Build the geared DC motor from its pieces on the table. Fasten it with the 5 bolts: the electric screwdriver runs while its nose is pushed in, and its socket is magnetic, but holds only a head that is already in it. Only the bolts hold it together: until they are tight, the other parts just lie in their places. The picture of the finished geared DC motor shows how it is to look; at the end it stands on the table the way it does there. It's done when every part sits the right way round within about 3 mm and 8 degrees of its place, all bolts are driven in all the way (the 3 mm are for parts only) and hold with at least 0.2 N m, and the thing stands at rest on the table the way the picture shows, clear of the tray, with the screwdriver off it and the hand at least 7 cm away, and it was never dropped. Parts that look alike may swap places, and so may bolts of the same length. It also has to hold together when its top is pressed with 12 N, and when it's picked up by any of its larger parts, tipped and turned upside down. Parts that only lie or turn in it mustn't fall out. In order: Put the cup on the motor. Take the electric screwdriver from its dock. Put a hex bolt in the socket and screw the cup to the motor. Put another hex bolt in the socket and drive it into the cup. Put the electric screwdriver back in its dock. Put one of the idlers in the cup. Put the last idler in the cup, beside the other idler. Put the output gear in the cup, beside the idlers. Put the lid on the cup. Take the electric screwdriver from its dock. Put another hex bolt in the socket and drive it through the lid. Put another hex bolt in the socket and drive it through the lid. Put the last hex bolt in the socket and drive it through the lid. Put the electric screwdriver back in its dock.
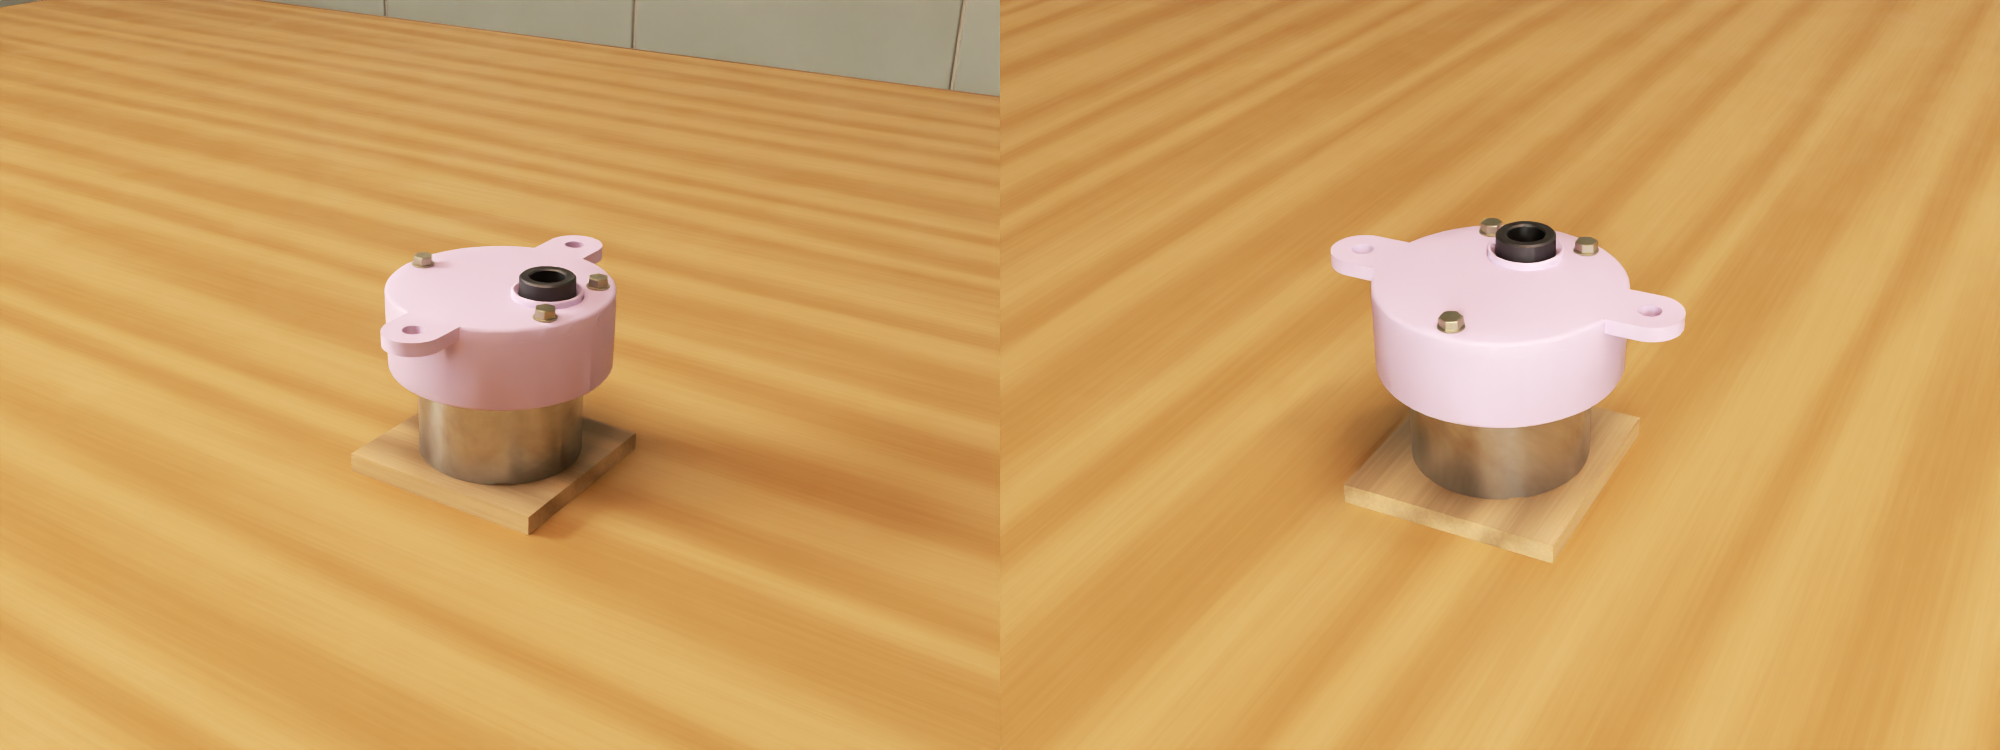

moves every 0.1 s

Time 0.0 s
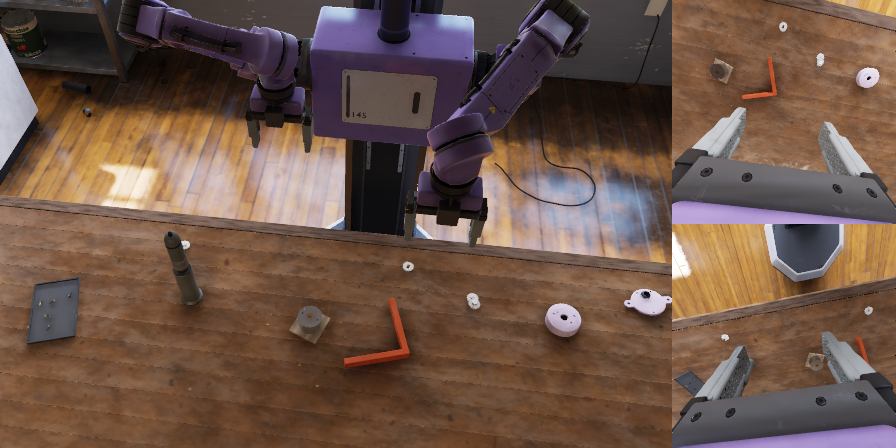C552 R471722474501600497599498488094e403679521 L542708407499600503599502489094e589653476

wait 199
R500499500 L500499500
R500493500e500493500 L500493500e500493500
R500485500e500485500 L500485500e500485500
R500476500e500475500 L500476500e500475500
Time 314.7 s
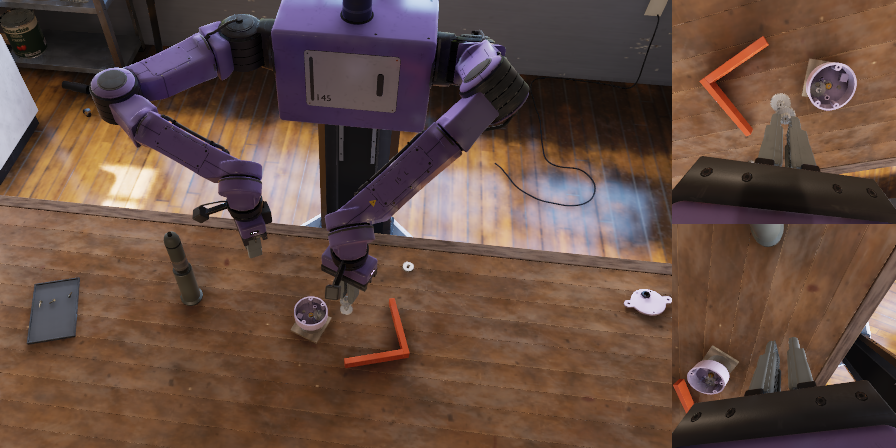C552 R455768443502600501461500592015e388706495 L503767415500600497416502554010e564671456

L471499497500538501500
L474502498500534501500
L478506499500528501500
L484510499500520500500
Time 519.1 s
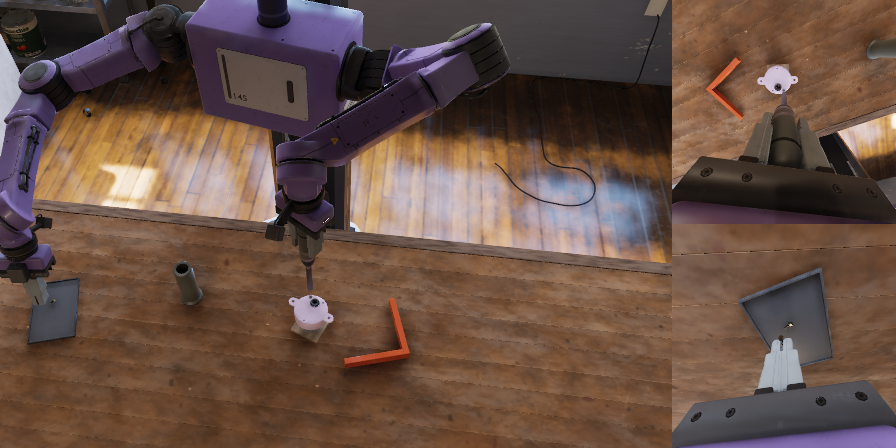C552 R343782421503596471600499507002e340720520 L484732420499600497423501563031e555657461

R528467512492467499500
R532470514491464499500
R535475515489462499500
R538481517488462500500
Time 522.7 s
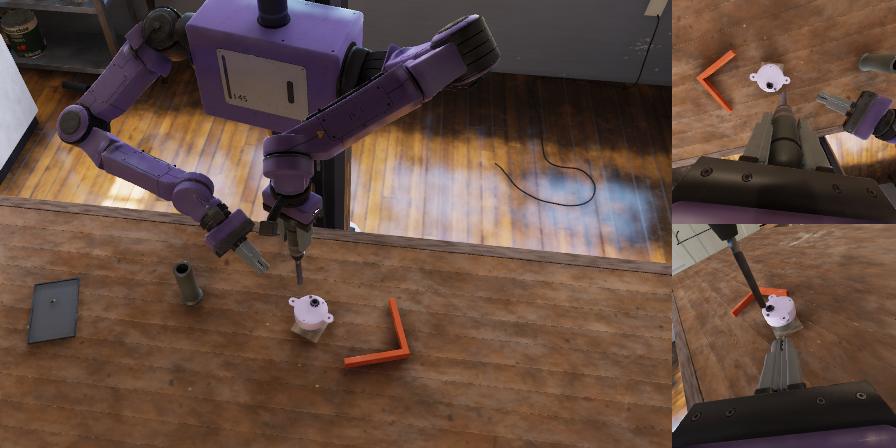C552 R464771431567545441432506427002e355743512 L478731423500600497414502550031e551654462

R526507481491495506500e523508478 L476493514500482500500
R521504484495497503500 L479495511500484500500
R514502488 L485496509500488500500
R509501492 L490497506500492500500
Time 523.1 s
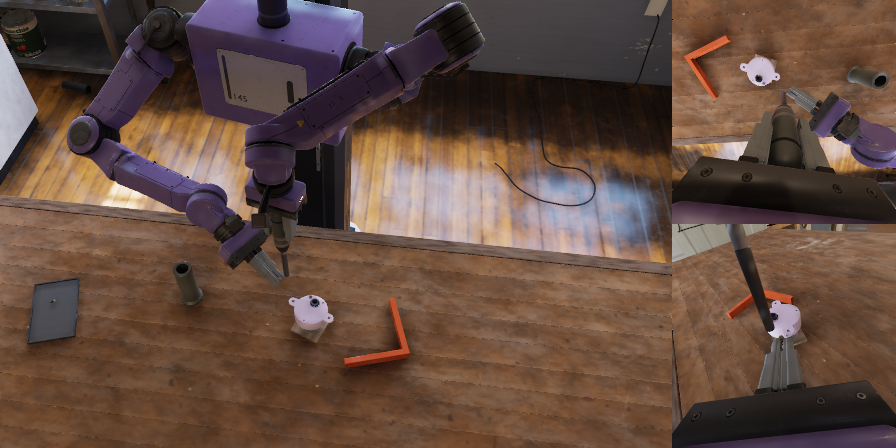C552 R470773425568544441435498424002e362745505 L472729426501600497406502535031e544649464

hold
R502500498
hold
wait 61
L500499500500498500500
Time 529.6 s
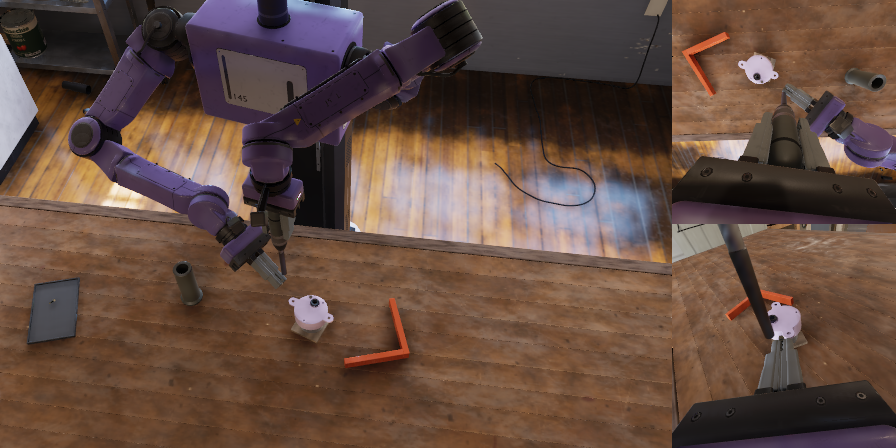C552 R471773425568544441435498424002e363745504 L471729427501600497406502533031e542649464

L499499499500493500500
L499500499500485500500
L499501498500476500500
L499502497500470500500
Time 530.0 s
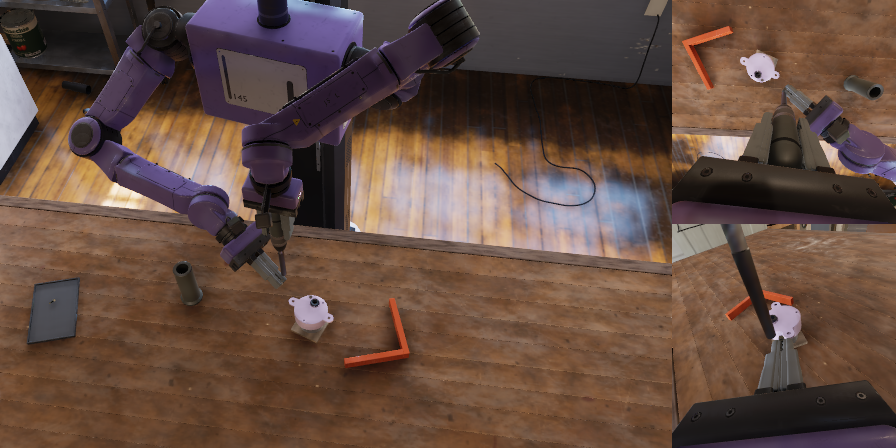C552 R471773425568544441435498424002e363745504 L471730426501600497402502520031e541647465

L499502497500466500500
L498501497500465500500
L498501497499465500500
L498501497499466500500
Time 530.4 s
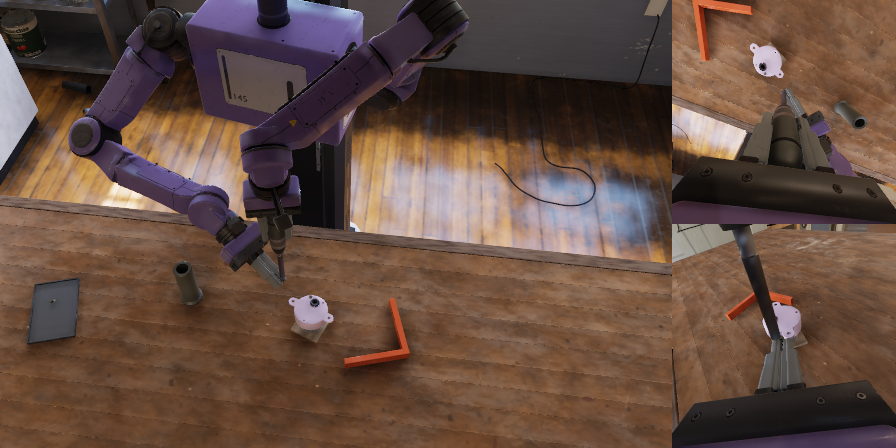C552 R471773425568544441435498424002e363745504 L470730425502600498402502482031e536644468

L499502497500468500500
L499502497500473500500
L500502498500482500500
L500502499500490500500
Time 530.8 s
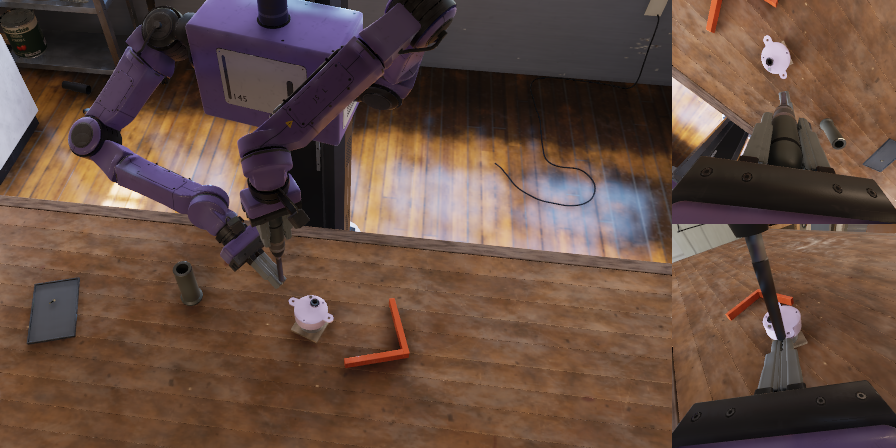C552 R471773425568544441435498424002e363745504 L470731424503600499412502452031e532642471

L500501500500496500500
hold
hold
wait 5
L500500501500501500500
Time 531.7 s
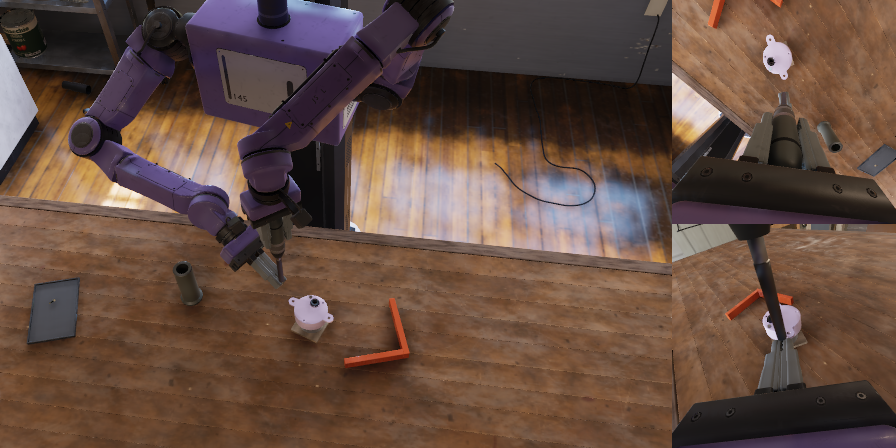C552 R471773425567545441435498424002e363745504 L470732423503600499414502449031e531641471

L500500500500507500500
L500500500500515500500
L501499500500521500500
L502500500500524500500
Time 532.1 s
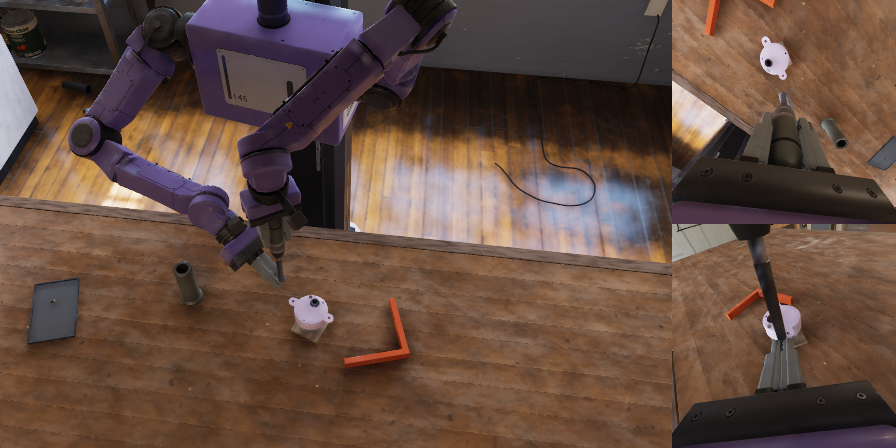C552 R471773425567545441435498424002e363745504 L470732424503600498408502460031e532642470

L502500501500524500500
L500500503500525500500
L498499502500525500500
L497500502500525500500
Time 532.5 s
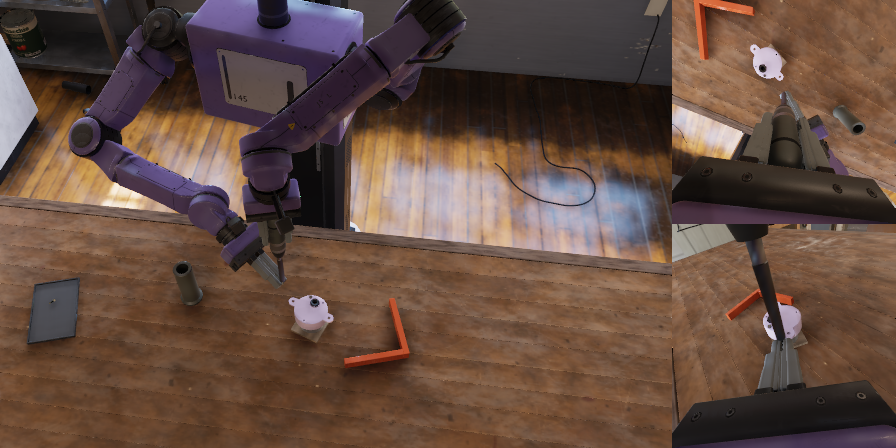C552 R471773425568545441435498424002e363745504 L470732424502600497401502486031e536645467

L497500500501525500500
R500499500 L498500498501524500500
L500500498501524501500
L501500499500524501500
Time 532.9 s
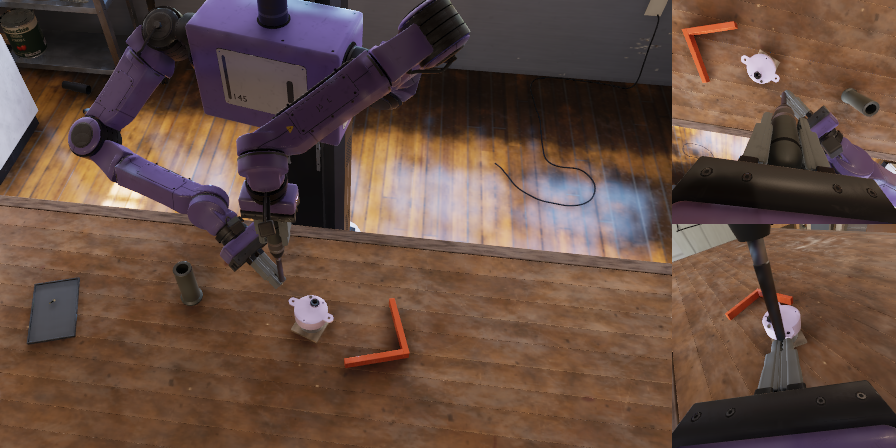C552 R471773425567545441435498424002e363745504 L469732424502600498401503514031e538647464

L502500501500525501500
L501500502500525501500
L500500502500525500500
L499500502500525500500
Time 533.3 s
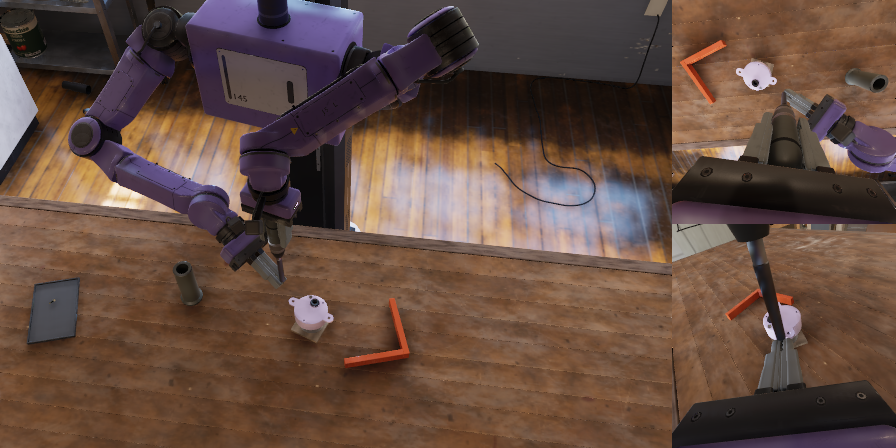C552 R471773425567545441435498424002e363745504 L470732424501600497409502541031e541650461

L499500501500525500500
L499500500500525500500
L500499500501524500500
L500499500501524500500
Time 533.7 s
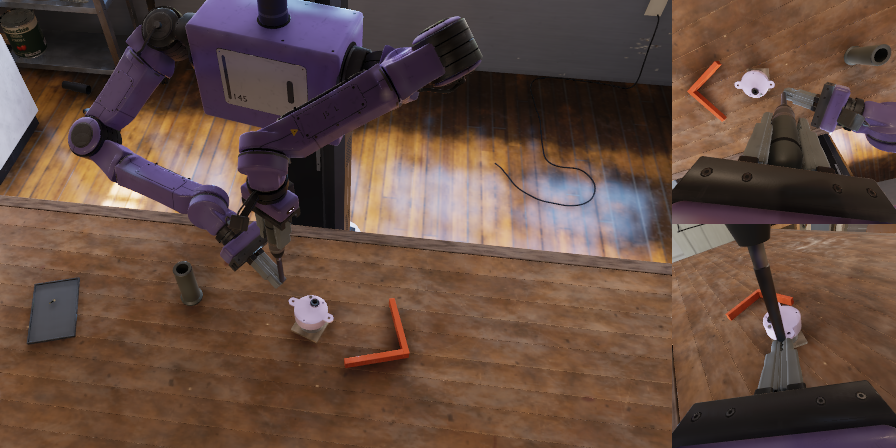C552 R471773425568544441435498424000e363745504 L469732424500600497424502565031e543653459

L500499500501525500500
L500500501500525500500
L500499501500525500500
L500500501500524501500
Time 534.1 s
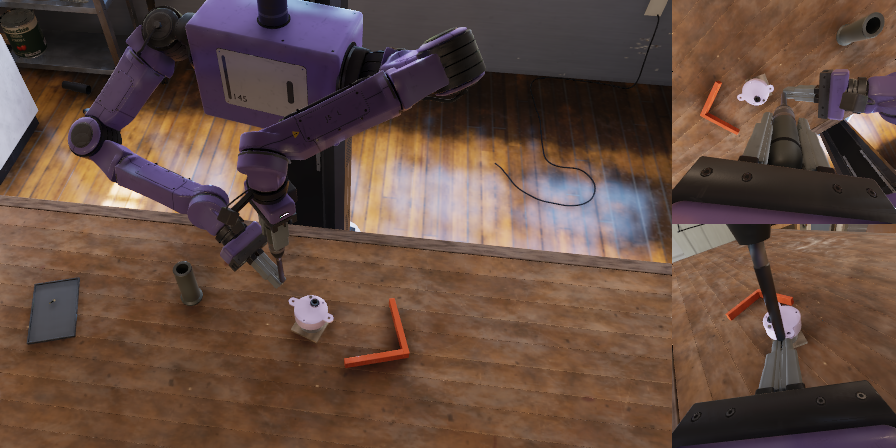C552 R471773425568544441435498424001e363745504 L469732425499600497444502583031e545656457

L500500501501525500500
L500500501501524500500e507513492
L500500501500518500500
hold
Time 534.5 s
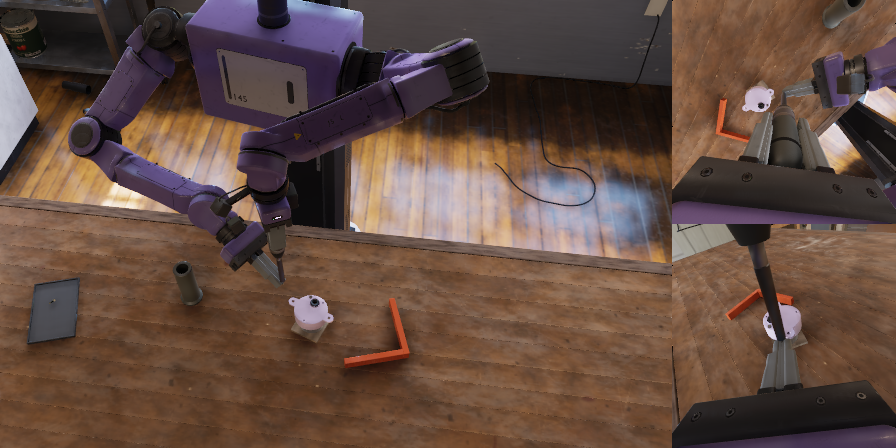C552 R471773425567545441435499424000e363745504 L470732425498600498468502595031e547660454

hold
hold
hold
hold
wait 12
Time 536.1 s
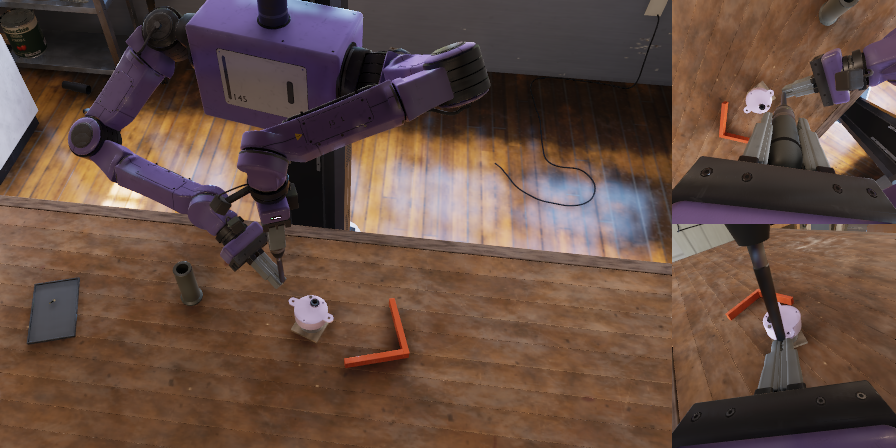C552 R471773425568545441435498424002e363745504 L470732425498600497471502596031e547660454

hold
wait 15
R500500500500500500515
R500500500500500500512
hold
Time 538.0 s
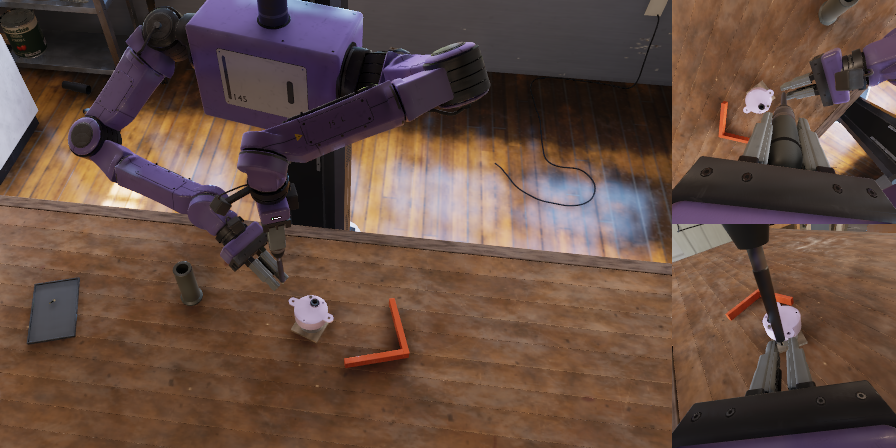C552 R471773425568545441435499424014e363745504 L470732425498600498471502596031e547660454

hold
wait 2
L500498500500499500500
L500496500500496500500
R501500500500500500540 L501494499500492500500
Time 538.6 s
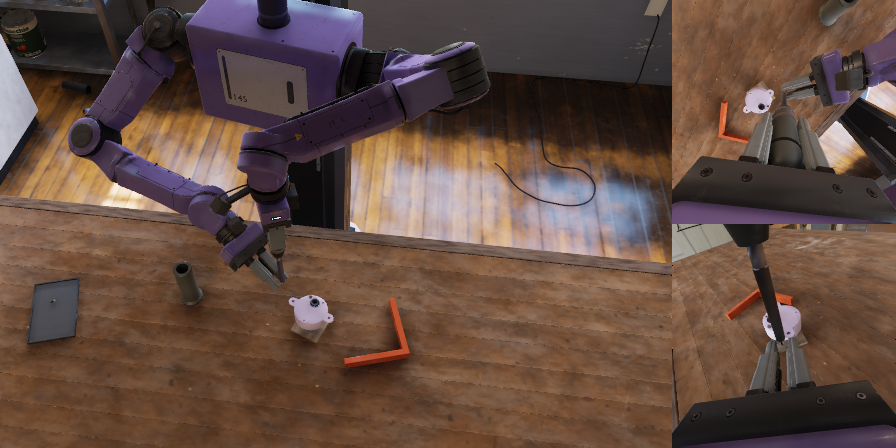C552 R471773425568545441435499424014e363745504 L470732425498600498470501595031e547660454

R503501499499500500540 L502492497500485500500
R506503497499500499540 L505492493500478500500
R510506493498501498534 L509494486500471500500
R515509488497501496500 L513497480500467500500
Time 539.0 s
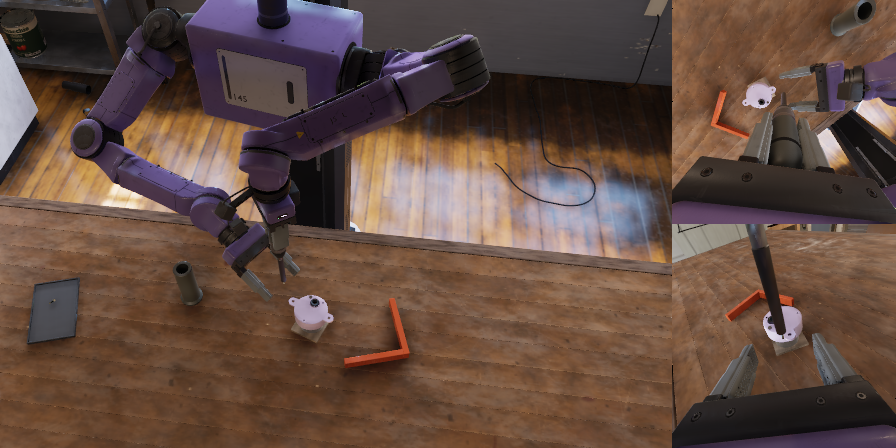C552 R473774424568544441435498424086e364746504 L471730423499600497451501587031e547658456

R519511484496500496500 L516502474500465500500
R522513483496500496500 L518505471500464500500
R522512483497500496500 L519507470500464500500
R521511484498500497500e526512494 L518508471500466500500
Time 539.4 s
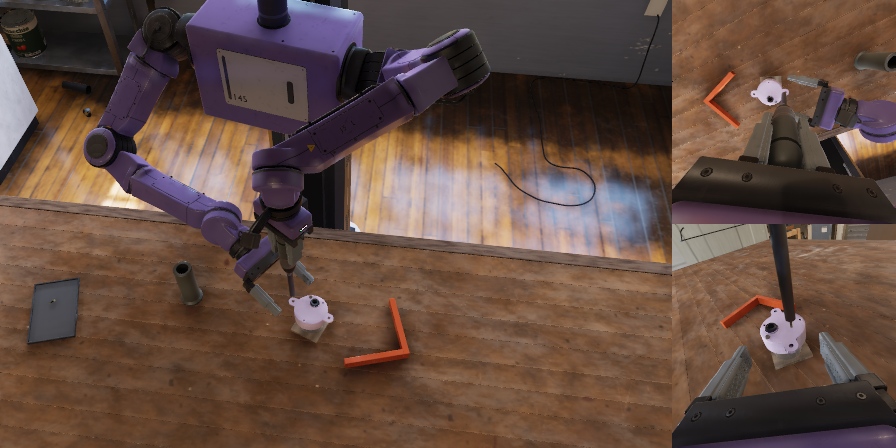C552 R479778418570538439435498424088e371750501 L476731414499600498421501561031e546657457

R519510485 L516508476499471499500
R518509486 L513507481499477499500
R516508488 L508506488499485499500
R513506490 L505504493500492500500
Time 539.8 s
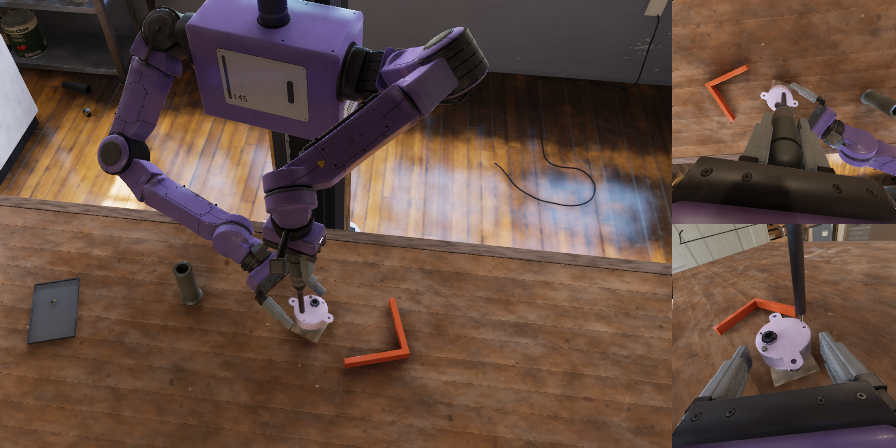C552 R485781413570537439435499424088e379752498 L481734406501600497407502536031e545656457

R510504492
R506502494
hold
hold
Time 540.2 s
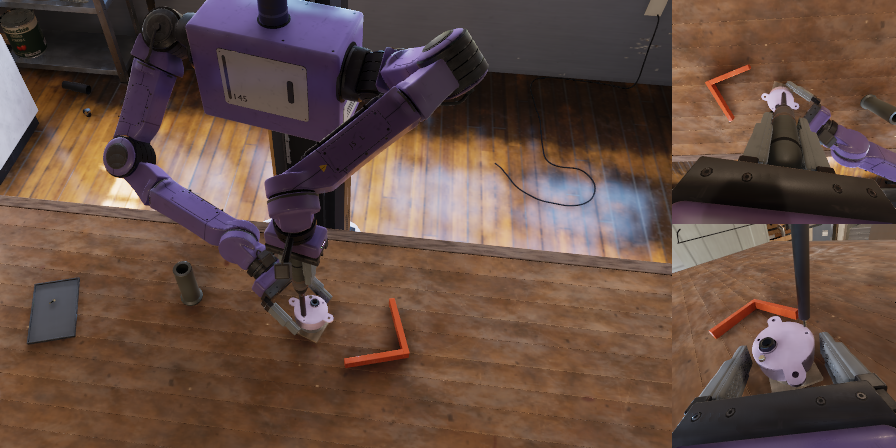C552 R488782411570536439435499424088e382752496 L481735406501600497406502533031e545656456

hold
hold
L500499500500499500500
hold
hold
